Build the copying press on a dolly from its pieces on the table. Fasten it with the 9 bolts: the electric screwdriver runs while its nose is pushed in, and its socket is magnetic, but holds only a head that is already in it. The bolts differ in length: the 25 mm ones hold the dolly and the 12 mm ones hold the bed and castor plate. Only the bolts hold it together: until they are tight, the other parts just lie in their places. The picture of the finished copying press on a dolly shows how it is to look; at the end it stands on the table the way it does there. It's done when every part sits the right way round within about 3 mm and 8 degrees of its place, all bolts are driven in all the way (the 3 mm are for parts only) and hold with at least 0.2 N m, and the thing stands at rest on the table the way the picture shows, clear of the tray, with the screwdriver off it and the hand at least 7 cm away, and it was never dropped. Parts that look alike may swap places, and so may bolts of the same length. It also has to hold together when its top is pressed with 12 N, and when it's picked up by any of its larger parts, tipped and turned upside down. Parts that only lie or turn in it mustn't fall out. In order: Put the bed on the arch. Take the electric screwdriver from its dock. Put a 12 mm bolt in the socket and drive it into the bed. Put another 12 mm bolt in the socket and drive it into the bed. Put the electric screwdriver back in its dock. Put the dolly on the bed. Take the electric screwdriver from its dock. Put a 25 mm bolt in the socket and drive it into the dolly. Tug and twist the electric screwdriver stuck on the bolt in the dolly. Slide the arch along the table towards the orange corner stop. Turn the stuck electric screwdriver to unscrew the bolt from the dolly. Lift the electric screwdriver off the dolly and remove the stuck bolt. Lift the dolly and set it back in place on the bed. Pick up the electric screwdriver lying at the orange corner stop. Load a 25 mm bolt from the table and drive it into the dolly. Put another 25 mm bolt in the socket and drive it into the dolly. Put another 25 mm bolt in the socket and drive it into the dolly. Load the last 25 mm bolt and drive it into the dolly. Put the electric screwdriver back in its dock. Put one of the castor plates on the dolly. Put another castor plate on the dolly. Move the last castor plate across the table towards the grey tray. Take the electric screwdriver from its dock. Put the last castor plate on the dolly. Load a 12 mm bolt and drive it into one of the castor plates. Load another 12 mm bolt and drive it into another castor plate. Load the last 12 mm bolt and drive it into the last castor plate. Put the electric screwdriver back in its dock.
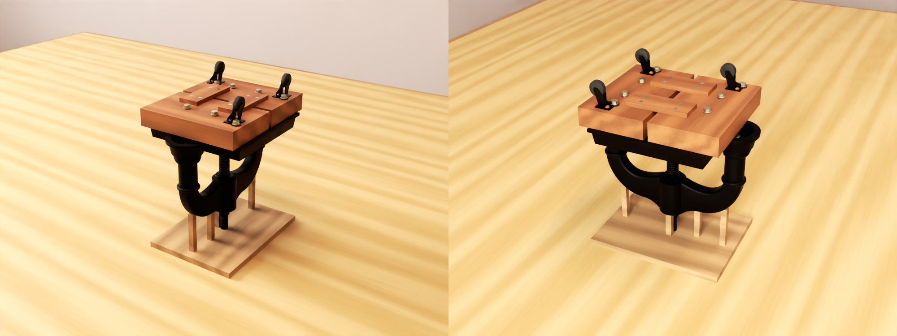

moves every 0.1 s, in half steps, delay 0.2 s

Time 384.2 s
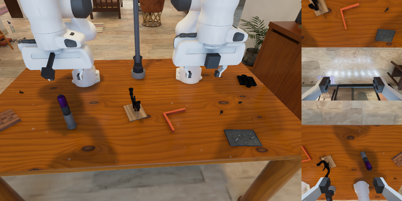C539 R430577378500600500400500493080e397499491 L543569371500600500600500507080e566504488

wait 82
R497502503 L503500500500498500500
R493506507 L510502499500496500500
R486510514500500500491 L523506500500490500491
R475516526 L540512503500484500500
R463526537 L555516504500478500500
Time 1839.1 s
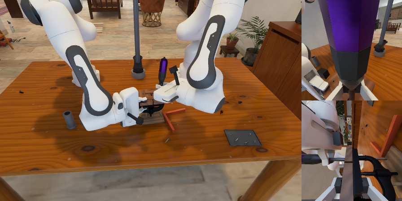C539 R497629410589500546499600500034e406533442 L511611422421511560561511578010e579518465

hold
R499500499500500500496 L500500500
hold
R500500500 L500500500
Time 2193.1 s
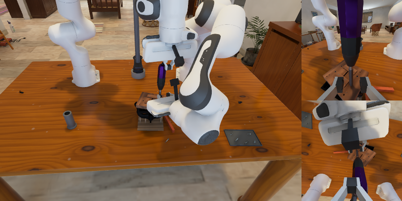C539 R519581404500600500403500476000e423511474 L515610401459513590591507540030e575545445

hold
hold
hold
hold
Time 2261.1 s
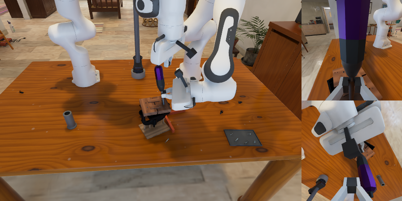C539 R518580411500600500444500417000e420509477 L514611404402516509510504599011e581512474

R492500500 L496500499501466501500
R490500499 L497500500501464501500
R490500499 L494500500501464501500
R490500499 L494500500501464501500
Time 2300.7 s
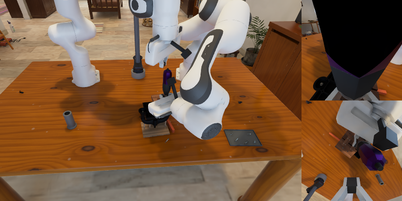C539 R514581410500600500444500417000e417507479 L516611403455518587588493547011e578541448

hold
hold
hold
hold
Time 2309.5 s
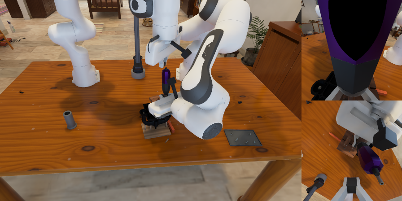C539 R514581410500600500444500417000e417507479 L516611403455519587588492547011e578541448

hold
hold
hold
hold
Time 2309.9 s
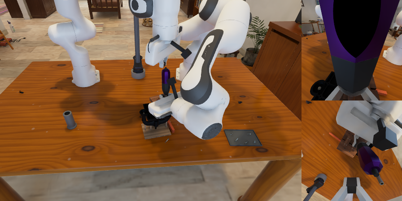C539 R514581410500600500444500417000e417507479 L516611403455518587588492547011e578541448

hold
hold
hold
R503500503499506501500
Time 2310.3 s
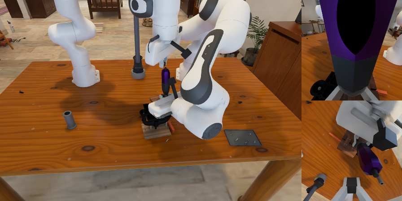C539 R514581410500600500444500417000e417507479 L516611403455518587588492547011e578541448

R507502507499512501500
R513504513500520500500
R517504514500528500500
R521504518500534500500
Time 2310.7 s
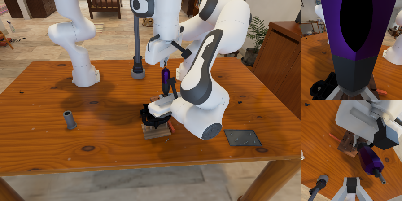C539 R515581411500600500437500423000e418507479 L516611403455518587588492547011e578541448

R524504518500536500500
R524504521500538500500
R524504521500538500500
R523504520500536500500
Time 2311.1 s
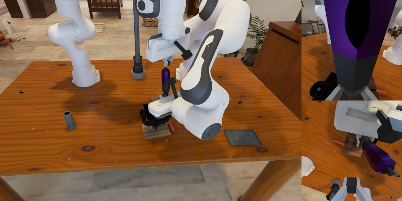C539 R520582415499600500418499443000e420508479 L516611403455518587588492547011e578541448

R523504520500536500500
R524504521500536500500
R524506524501536499500
R523508520501536499500
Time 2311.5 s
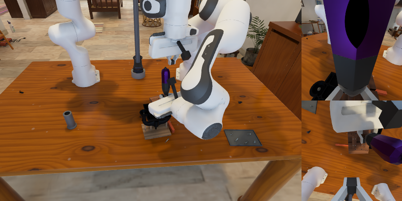C539 R525582419499600500406499465000e422509479 L516611403455518587588492547011e578541448

R523506520500536500500
R523508520500536500500
R521512518500532500500
R516530513500526500500
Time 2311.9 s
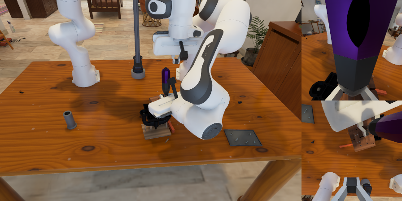C539 R530584424499600500400499492000e425510479 L516611403456518588588492546011e578541448

R511550511500518500500
R506572506
R503584503
R501592501500500500500
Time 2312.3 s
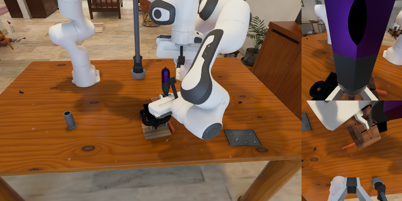C539 R533592426499600500401499511000e428512478 L516611403455518587588493547011e578541448

R503590500
R500588500
R497582500
R499566499
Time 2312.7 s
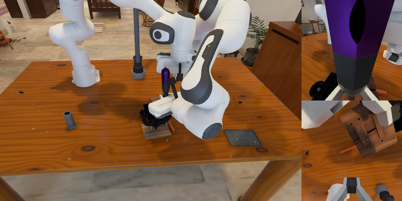C539 R533611426499600500401499511000e432516475 L516611403455519587588493547011e578541448

R497550497
R497536497
R497526500
R493514499
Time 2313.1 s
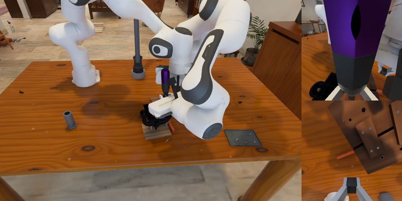C539 R533625426499600500401499511000e436520471 L516611403455519587588492547011e578541448

R490504496
R486500497499498499500
R483500500500494500500
R477500503500488500500
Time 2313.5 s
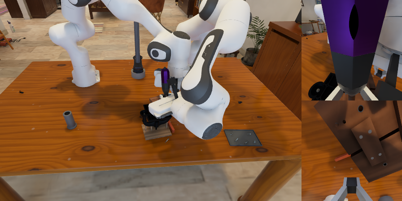C539 R531627425500600500401500510000e436521470 L516611403455519588588492547011e578541448

R473500504500484500500
R470498507500480500500
R468498507500476500500
R465500504500476500500
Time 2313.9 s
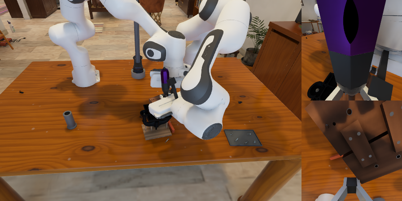C539 R525627427500600500400500498000e432518472 L516611403456519588588491547010e578541448

R466502503501478501500
R466502500501478501500
R466500500500476500500
R466500497500478500500
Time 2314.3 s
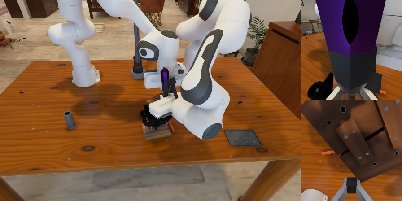C539 R519627427500600500402500483000e429515473 L516611403456519588588491547010e578541448

R467500496501478501500
R466502492501478501500
R467500490500478500500
R467500487500478500500
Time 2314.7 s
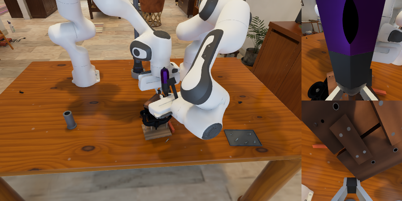C539 R512627427500600500406500465000e424512473 L516611403455518588588491547011e578541448

R467500487500476500500 L500498500500502500497
R469500483500476500500
R470500482499478501500
R472500480499478501500
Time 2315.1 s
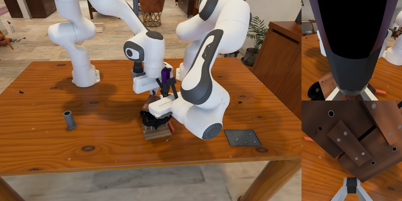C539 R504627424500600500414500449000e421510474 L516611403456518588588491546010e578541448

R473500479500478500500
R473500476500478500500
R476498473500478500500
R477500472500478500500
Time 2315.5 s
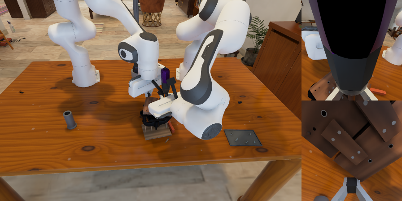C539 R498627419500600500426500433000e417509474 L516611403456518588588491546010e578541447

R479500470500478500500
R481500473500478500500
R484498476500482500500
R489500483500488500500
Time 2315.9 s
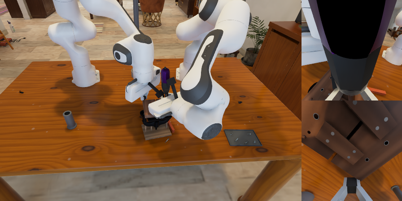C539 R494627414500600500437500423000e416509472 L516611403456518588588491546010e578541447

R496500490499492501500
R500500497
hold
hold
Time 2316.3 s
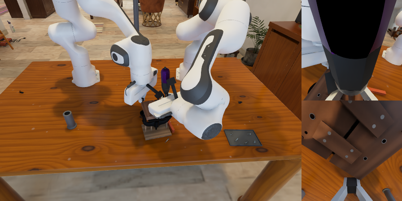C539 R492627411500600500444500417000e415510471 L516611403456518588588491546010e578541447

R500500500
hold
hold
hold
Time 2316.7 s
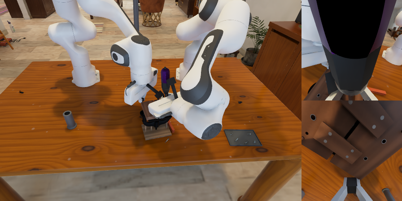C539 R492627411500600500444500417000e415510471 L516611403456518588588491546010e578541447

R500498503
R499496504
R496486507
R494472509
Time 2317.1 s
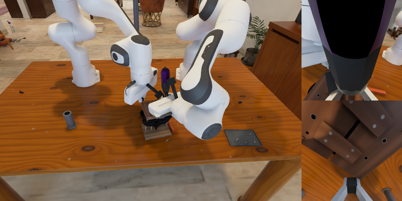C539 R492627411500600500444500417000e415510471 L516611403456518588588491546010e578541447

R499448507
R500430506
R500416503
R501410501
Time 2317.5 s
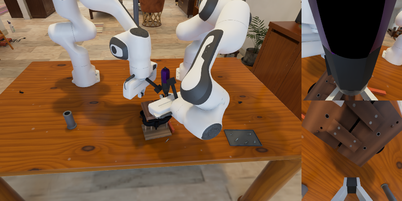C539 R491617413500600500444500417000e412505478 L516611403456518588588491546010e578541447

R507406501
R511408500
R521416496
R535428493
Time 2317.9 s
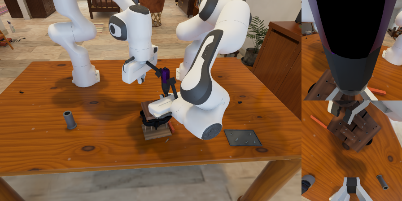C539 R492600413500600499444500417000e409502486 L516611403456518588588491546010e578541447

R554440494
R564450493
R561460493
R551468491
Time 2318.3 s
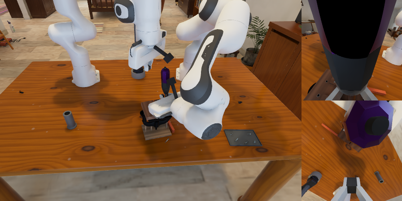C539 R502583412500600500444500417000e411503485 L516611403456518588588491546010e578541447

R538478496
R523488497
R508494497
hold
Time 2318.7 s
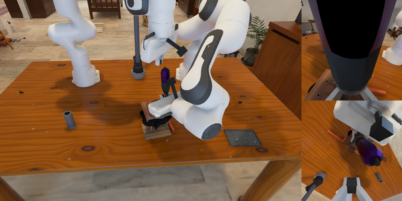C539 R511578411499600500444499417000e415506480 L516611403456518588588491546010e578541447

R501500499
hold
hold
hold
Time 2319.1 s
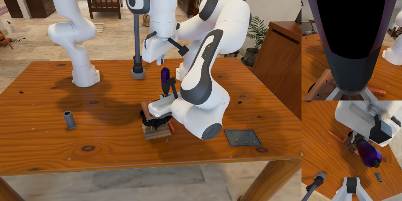C539 R511578410500600500444500417000e415506480 L516611403456518588588491546010e578541447

hold
hold
hold
hold
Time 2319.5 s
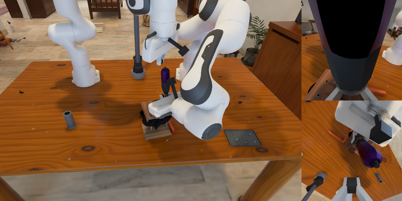C539 R511578410500600500444500417000e415506480 L516611403456518588588491546010e578541447

hold
hold
hold
hold
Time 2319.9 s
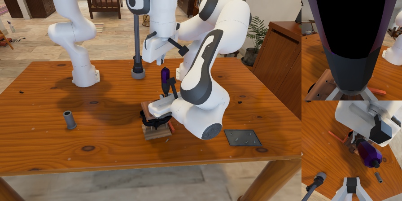C539 R511578410500600500444500417000e415506480 L516611403456518588588491546010e578541447

hold
hold
hold
hold
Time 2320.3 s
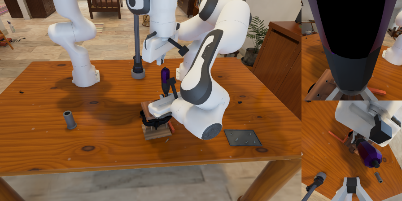C539 R511578410500600500444500417000e415506480 L516611403456518588588491546010e578541447

hold
hold
hold
hold
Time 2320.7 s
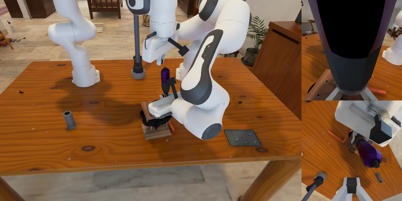C539 R511578410500600500444500417000e415506480 L516611403456518588588491546010e578541447

hold
hold
hold
hold
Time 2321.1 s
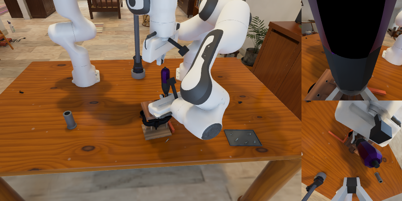C539 R511578410500600500444500417000e415506480 L516611403456518588588491546010e578541447

hold
hold
hold
hold
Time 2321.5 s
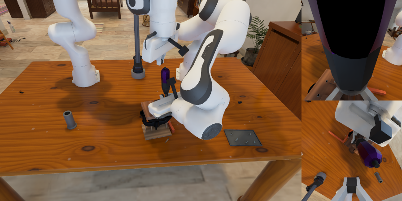C539 R511578410500600500444500417000e415506480 L516611403456518588588491546010e578541447

hold
hold
hold
hold
